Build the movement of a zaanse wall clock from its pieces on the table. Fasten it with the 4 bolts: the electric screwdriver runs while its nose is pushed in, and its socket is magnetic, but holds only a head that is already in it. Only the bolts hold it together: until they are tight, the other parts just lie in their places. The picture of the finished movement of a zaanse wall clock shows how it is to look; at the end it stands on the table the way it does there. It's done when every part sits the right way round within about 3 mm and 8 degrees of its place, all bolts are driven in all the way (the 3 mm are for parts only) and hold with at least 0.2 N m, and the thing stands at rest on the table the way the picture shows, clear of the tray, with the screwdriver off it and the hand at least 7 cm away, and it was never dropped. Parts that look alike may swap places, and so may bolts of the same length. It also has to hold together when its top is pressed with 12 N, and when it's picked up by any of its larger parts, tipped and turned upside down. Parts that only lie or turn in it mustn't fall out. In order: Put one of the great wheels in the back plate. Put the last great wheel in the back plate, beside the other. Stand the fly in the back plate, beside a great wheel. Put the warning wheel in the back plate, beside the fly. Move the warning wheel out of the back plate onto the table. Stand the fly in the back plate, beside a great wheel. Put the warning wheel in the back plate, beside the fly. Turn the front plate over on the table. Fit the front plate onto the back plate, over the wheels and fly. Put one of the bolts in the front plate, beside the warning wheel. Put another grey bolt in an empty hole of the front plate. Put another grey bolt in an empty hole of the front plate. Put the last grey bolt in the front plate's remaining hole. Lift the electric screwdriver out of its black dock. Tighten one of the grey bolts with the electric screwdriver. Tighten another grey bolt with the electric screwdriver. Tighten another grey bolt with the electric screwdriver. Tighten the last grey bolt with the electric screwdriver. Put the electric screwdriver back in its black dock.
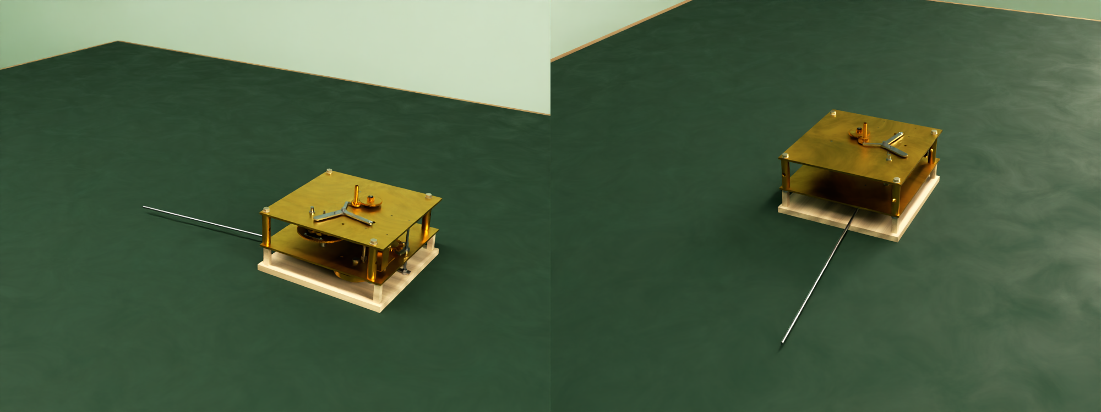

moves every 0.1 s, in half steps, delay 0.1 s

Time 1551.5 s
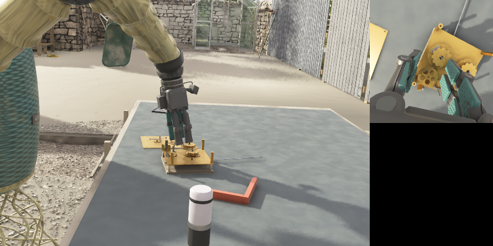C515 R500586541519598502532495405047e453482435

R498504502500500500503
R498502502500500500503
R500500500500500500503
R500500500500500500496
hold
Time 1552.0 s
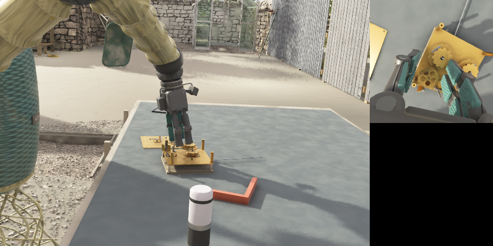C515 R500587541519598502532495406050e454482436

hold
hold
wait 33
R500498500500500500496
hold
hold
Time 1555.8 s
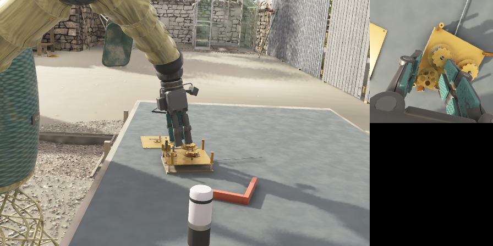C515 R500587541519598502532495406042e454482436

hold
R500500502500500500497
hold
hold
hold
R500500500500500500497
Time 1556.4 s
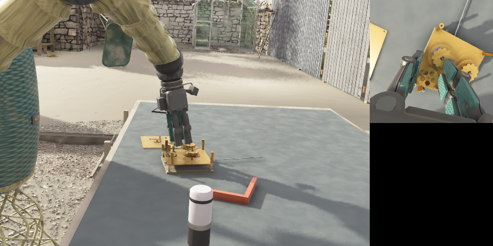C515 R500587541519598502532495406039e454482436

hold
R500500500500500500496
hold
hold
hold
hold
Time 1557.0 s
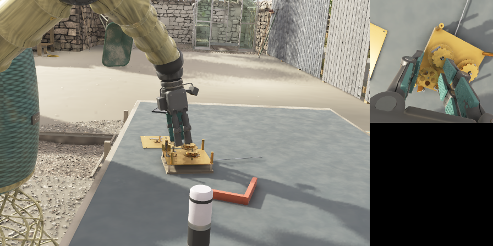C515 R500587541519598502532495405038e454482436

hold
hold
hold
hold
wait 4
R498500500
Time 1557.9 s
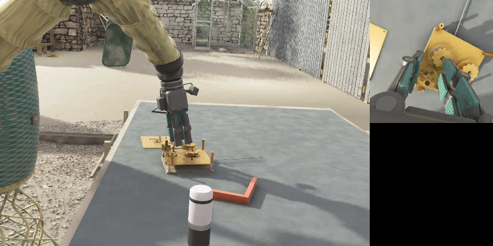C515 R500587541519598502532495405038e454482436

R498500498502500500500
hold
R498500498504498502500
R498500498504498502500
R498500498
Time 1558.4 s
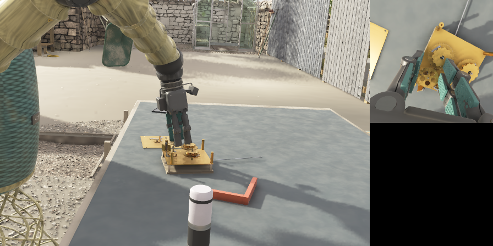C515 R500587541519598505533498406038e453483434

R498500498502500502500
hold
hold
hold
hold
hold
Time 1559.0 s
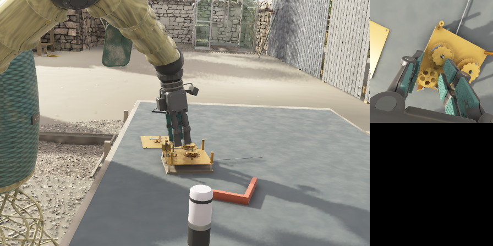C515 R500587540518598506533500406038e453484432

hold
hold
hold
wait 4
R500500500500500500490
hold
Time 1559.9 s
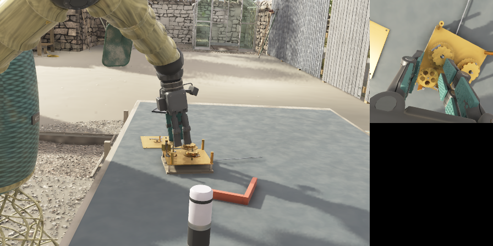C515 R500587540518598506533500406038e453484432

hold
hold
hold
hold
hold
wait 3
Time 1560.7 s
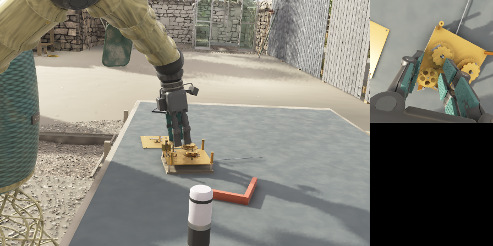C515 R500587540518598506533500406038e453484432

hold
hold
hold
hold
hold
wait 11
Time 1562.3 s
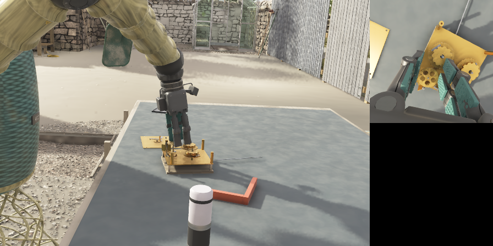C515 R500587540518598506533500406038e453484432

hold
hold
hold
hold
hold
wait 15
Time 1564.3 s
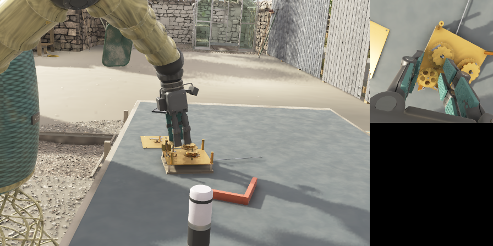C515 R500587540518598506533500406038e453484432

hold
hold
hold
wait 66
R502500500502502500500
R502502498506504500500
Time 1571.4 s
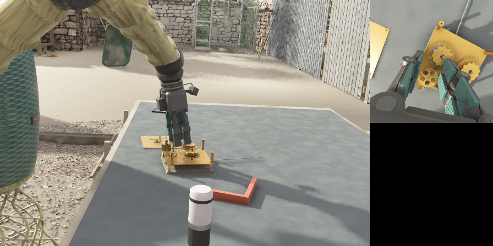C515 R500587540518598506533500406038e453484432

hold
R500502500502502500500
hold
hold
hold
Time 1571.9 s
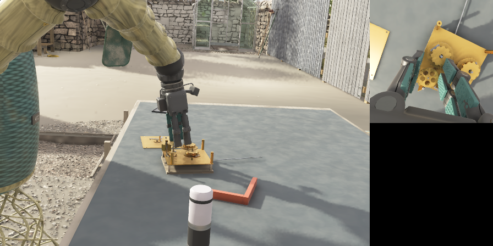C515 R500587540517598509531503405038e452485430

hold
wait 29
R502502500500498502500
hold
R502502500500498502500
Re504506500
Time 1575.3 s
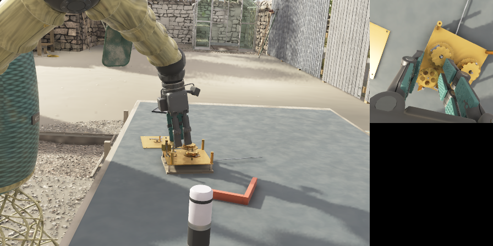C515 R500587540516598509532504405038e452486430

hold
hold
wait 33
R500504500498506496500
R500504498498520496500
R500504496498532496500e499480520
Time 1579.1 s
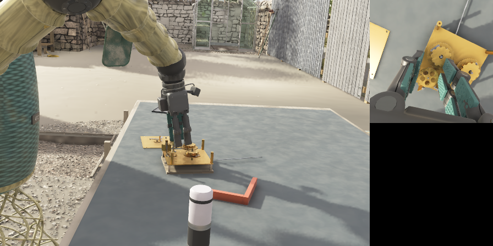C515 R500587540516598508530503405038e453486430

R502504496498536496500
R502504494498538498500
R500504494500538498500e497484518
R500504496502526496500
R500504500504496496500
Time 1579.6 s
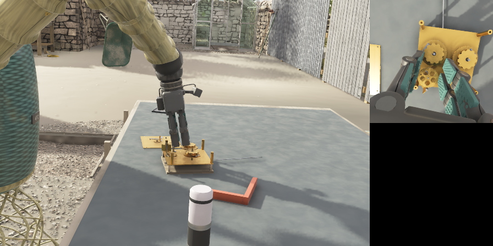C515 R500587538520598501498502400038e452480435

R500504504504472496500
R500504506502464496500
R500504506502464498500e502524478
R500506506500464498500
R500506504498476496500
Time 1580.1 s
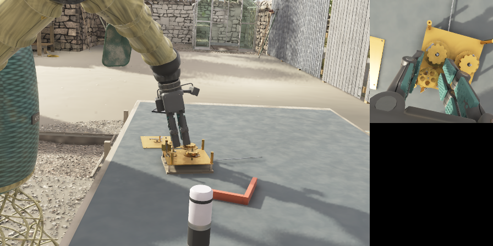C515 R500587539522597508518504402038e451483430

R500504502498504496500
R500504498498526496500e501484518
R502504496498534496500
R502504496500536496500
R500504496502538496500
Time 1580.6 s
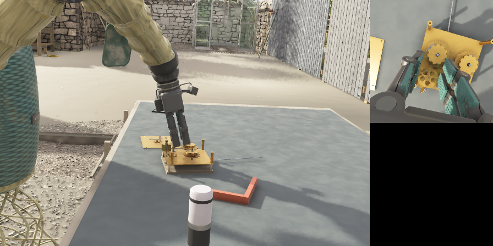C515 R500587539525597504508502400038e451480434

R500504496502526496500e499492510
R500504500502496498500
R500504504502474498500
R500504504500466496500
R500504506500464496500
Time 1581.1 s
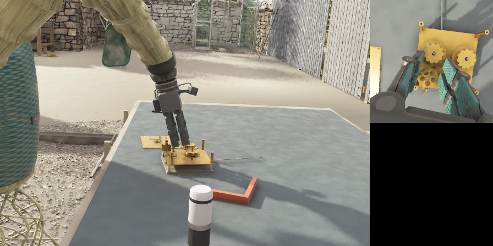C515 R500586539527596504504503400038e450480433

R500504506500462498500e502524476
R500504504500468498500
R500504502500484498500
hold
hold
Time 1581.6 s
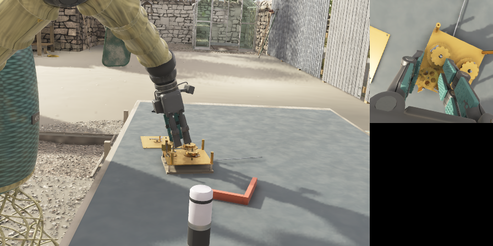C515 R499586540527596512531503405038e450483428

hold
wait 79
R500504500500498500500
R500504500502498500500
R500502498504498500500
hold
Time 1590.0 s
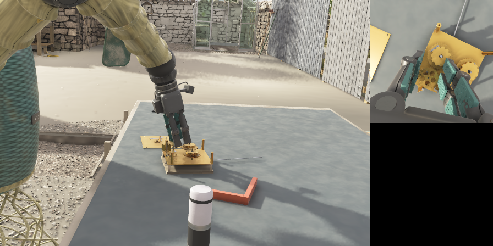C515 R499586540527596512532503405038e450484428

hold
hold
hold
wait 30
R498502500500500498500
R498502500500502498500
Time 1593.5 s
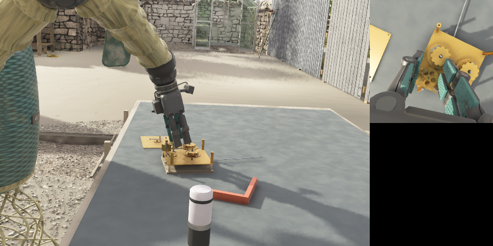C515 R499586539527595514532505405038e449484426

R498502500500502498500
hold
hold
hold
hold
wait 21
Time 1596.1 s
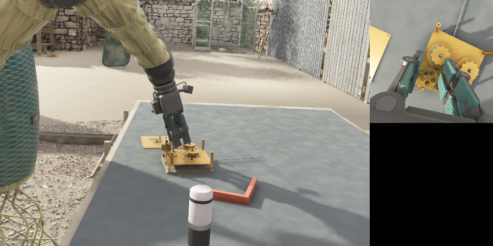C515 R499586539528595514532504405038e449484426

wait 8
R500504502500500500514
R500504502500500500507
hold
R500498500
hold
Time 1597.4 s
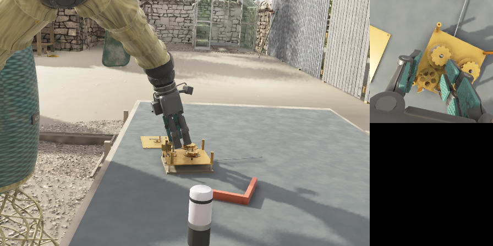C515 R499587539528595514532504405045e449484427

hold
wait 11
R500496500
R500492500
R498490502
R498486502500500500505
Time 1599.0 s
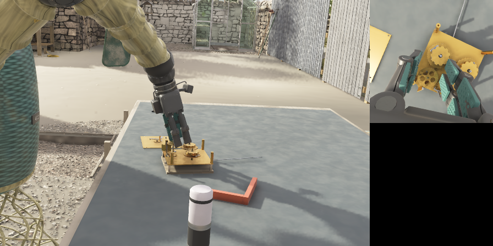C515 R499585539528595514532504405045e448483426

R496480498
R490480495498500502513e489498491
R481486489496500504500
R471494484495500508510
R459502481493502511500
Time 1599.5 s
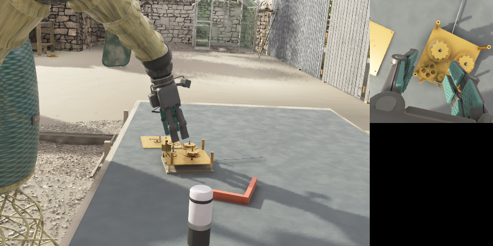C515 R496582538526596512531504405063e446482425

R452510479493502511506
R454512479493500511500e493500490
R465510482493500509500
R475506490494502506503
R486504495
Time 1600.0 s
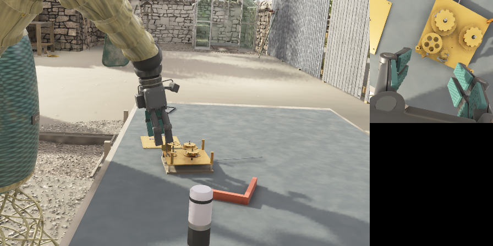C515 R484584532518598506530500405080e443481423

R494502496498500502500
hold
hold
hold
hold
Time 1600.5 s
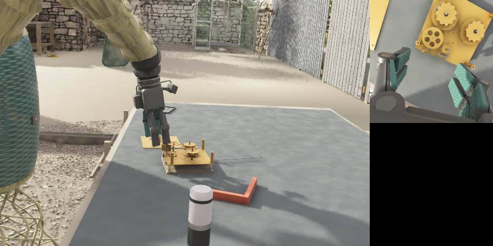C515 R484584532517598505530500405080e443481423

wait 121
R502498502500500500503
R505498508
R509500513500500502493
R516500521
R522498526500500502487
R524498532e526504530
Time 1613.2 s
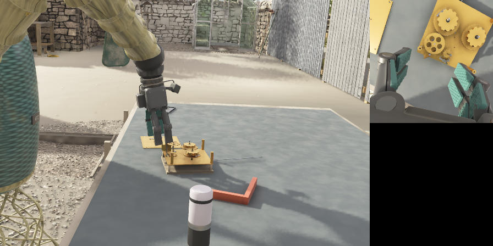C515 R486584534516599505530500405074e445480426

R529498536498500502496
R531498536498500504500
R527500536500500504496
R524500532500500502500
R522502528
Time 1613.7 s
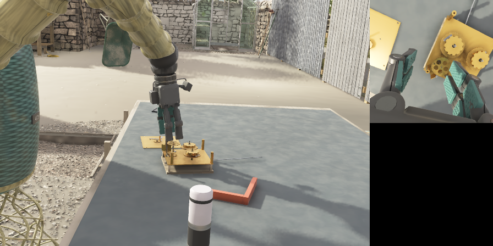C515 R493584544512599504530500405061e453481436

R518502523500500500500
R511504513
R504504506500500500500
R500504502500500500503
Re502508496
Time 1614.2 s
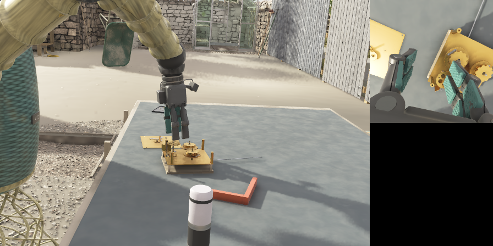C515 R497585549512599504530500405062e456481441

R500500500500500500495
hold
hold
hold
hold
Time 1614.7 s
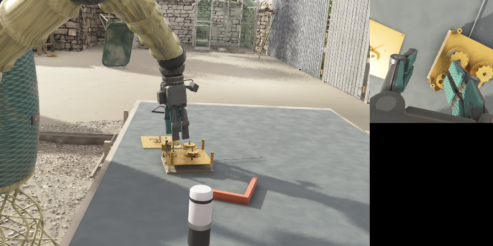C515 R497585549512599504530500405060e456482441

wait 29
R500500502
hold
hold
hold
hold
hold
hold
hold
hold
hold
hold
hold
hold
R500502500
hold
hold
hold
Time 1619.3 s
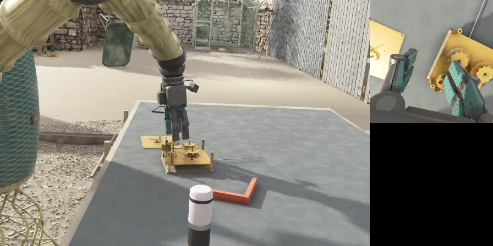C515 R498585549512599504530500405060e457482441

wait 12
R498502500
hold
R500500502
hold
hold
hold
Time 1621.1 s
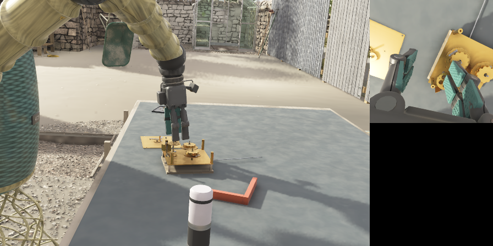C515 R497585549511599503530500405060e457482441

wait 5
R500500500
hold
R498502502500496498500
R498504502498494498500
hold
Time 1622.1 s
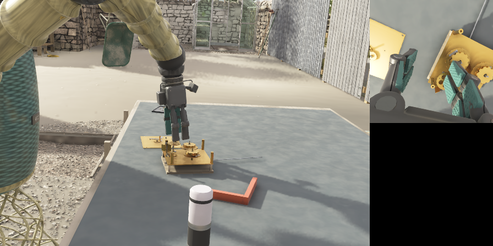C515 R497585549512599503532499405060e457482441

hold
hold
hold
hold
hold
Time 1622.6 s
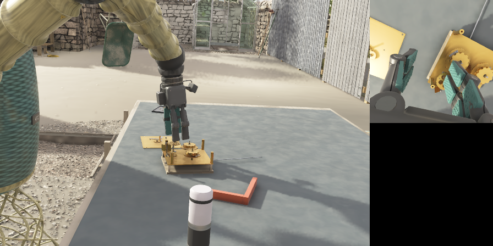C515 R497586549512599502532498405060e457482442

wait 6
R500498500
R500494500
hold
hold
hold
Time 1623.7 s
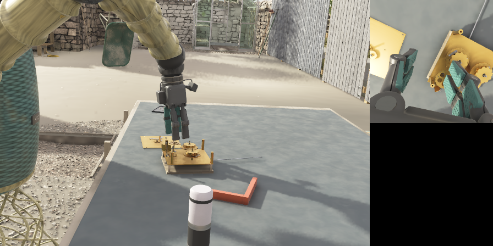C515 R497585549512599503532499405060e456481442

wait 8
R500498500
R498496498
R494496496500500500503
R489496489
R482496479502500498506
R476496470
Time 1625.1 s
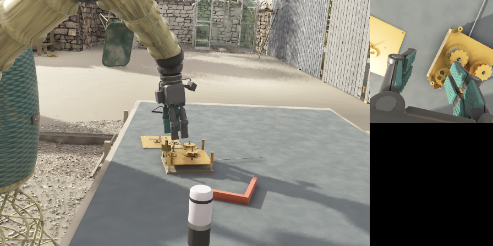C515 R496584548512599503532499405063e455481440

R469496462502502498505e473500456
R467498460502502498500
R467500458502502498503
R471502462500502498500
R476502468500502498500
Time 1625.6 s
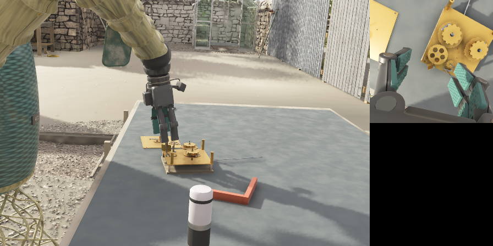C515 R488584538515599505531500405079e447480429

R480502477
R487500485e491506481
R495500492500500500500
R498500498500500500505
hold
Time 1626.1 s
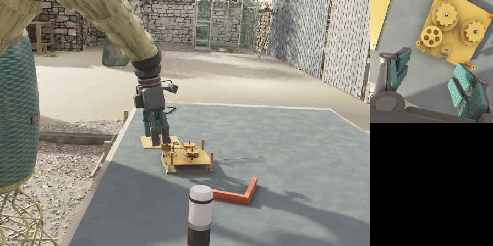C515 R484584532516599505530500405078e443481422

hold
R500500502500500500497
hold
hold
hold
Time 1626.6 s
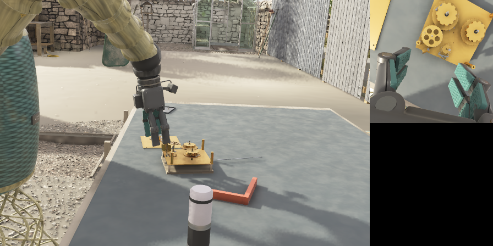C515 R483584532516599505530500405080e443481422

hold
R500500500
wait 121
R500500502500500500503
R504498506500500500503
R509498511500500500493
R515498519500500502500
R522498526500500502497
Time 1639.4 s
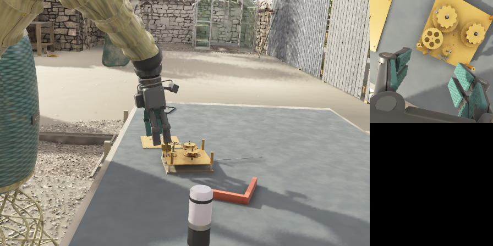C515 R484584533516599505530500405074e444481423

R527498534502500504500
R529498538502500504495
R531500540502500504500e530510532
R531498538502500502497
R527500534502500502500
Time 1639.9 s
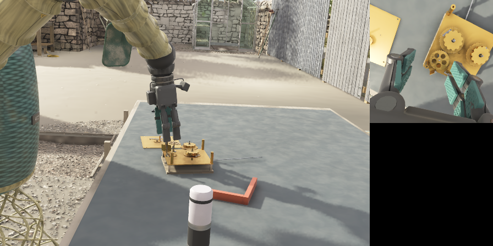C515 R492583542513599507530502405065e451482432

R522500530502498502500
R518504523
R513506515500500502500
R507504508
R502502504500500500503
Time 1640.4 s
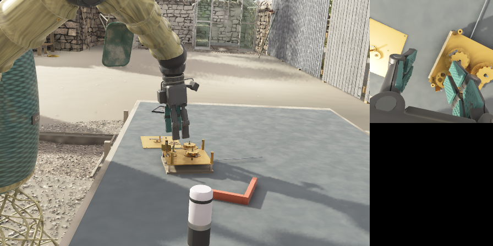C515 R498584549510599507531504405062e456483439

R500502500502500500503
R500500500502500500495
hold
R498500500
hold
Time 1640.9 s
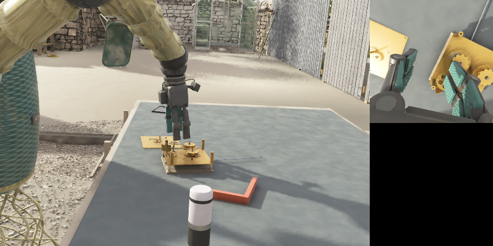C515 R498584550510599508531505405060e456484439

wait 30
R500500500
hold
hold
hold
hold
hold
hold
hold
hold
hold
hold
hold
hold
R500502500
hold
hold
